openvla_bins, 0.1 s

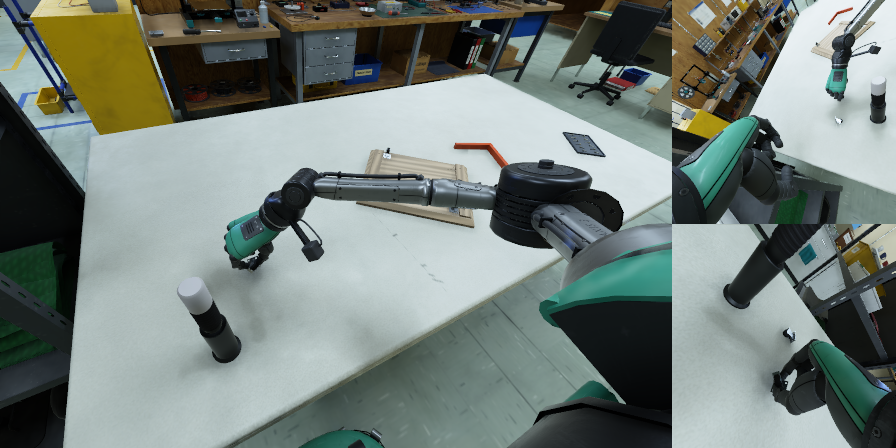R -173 80 591, -16 50 85, -90 29 -33, 4, tips 16 33 123, 16 59 124, 7 45 63, -10 43 56, -22 42 51. L -438 -7 229, -6 68 73, -31 68 -66, 17, tips 17 -24 106, 17 -70 108, 7 -44 74, -10 -40 66, -21 -40 59. Base. Head -27 40. Camera 523, 6 -68 -73

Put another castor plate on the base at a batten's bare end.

128 128 128 115 131 124 0 128 128 128 128 128 128 128 128 128 128 128 128 128 128 128 128 128 128 128 128 128 45 128 128 128 128 128 128 128 128 128 128 128 128 128 128 128 128 128 128 128 128
